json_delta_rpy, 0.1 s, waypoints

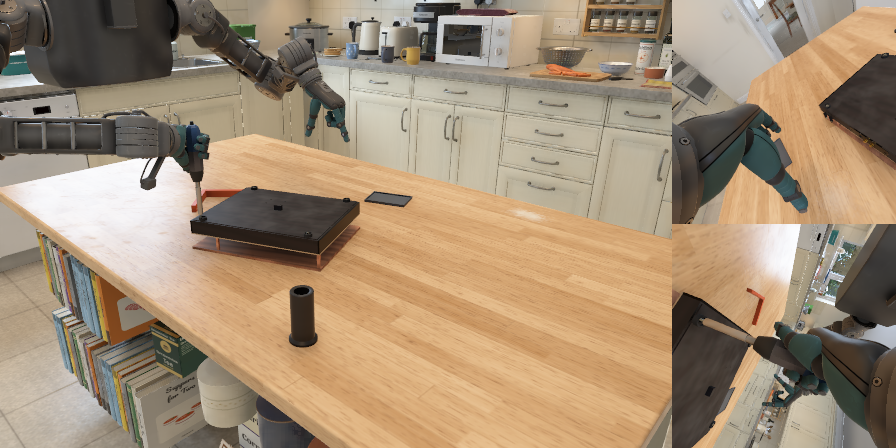R 483 -23 211, 31 89 -33, -95 32 -3, 0, tips 65 96 78, 21 32 75, 5 29 62, -11 30 63. L 471 329 189, 0 0 -100, -98 -18 0, 72, tips 15 13 123, 15 -106 124, 6 -44 75, -10 -40 66. Base. Camera 1432 -708 521, -62 69 -38, 75 67 -1

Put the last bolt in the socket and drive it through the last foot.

{"right": {"position": {"x": 0.2, "y": 0.3, "z": -2.4}, "rotation": {"roll": -0.2, "pitch": 0.6, "yaw": 0.0}, "thumb": {"thumb_x": -0.6, "thumb_y": -0.7, "thumb_z": 2.1}, "index": {"index_x": 0.0, "index_y": 0.6, "index_z": -5.1}, "middle": {"middle_x": -0.4, "middle_y": 3.5, "middle_z": -3.8}, "ring": {"ring_x": 0.4, "ring_y": 2.8, "ring_z": -3.5}}, "left": {"position": {"x": 0.2, "y": 0.1, "z": 0.1}, "thumb": {"thumb_x": -0.2, "thumb_y": 0.1, "thumb_z": 0.6}, "index": {"index_x": -0.2, "index_y": -0.3, "index_z": -0.1}, "middle": {"middle_x": 0.0, "middle_y": 0.0, "middle_z": 0.1}, "ring": {"ring_x": 0.0, "ring_y": 0.0, "ring_z": 0.1}}}
